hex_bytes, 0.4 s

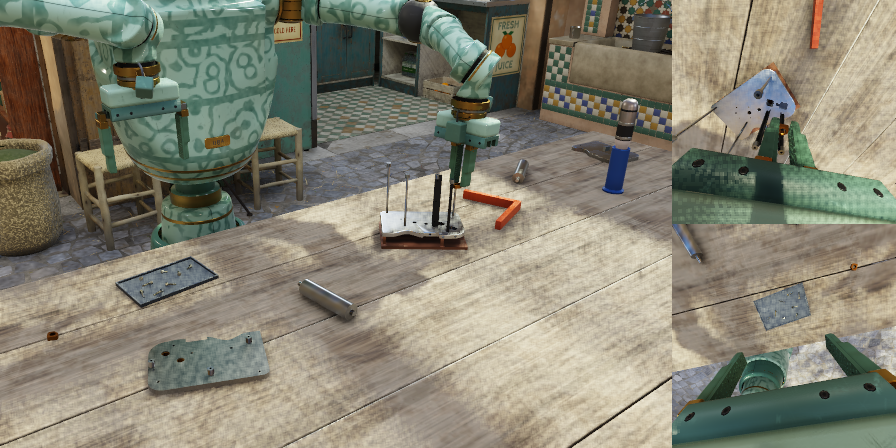R -305 332 976, 0 100 0, -82 0 -58, 110. L 237 420 1120, -5 100 -4, 69 0 -72, 14. Base. Camera 553, 0 42 91, 100 0 0

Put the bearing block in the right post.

800800800800800800000829811A48800800800FFD800800800
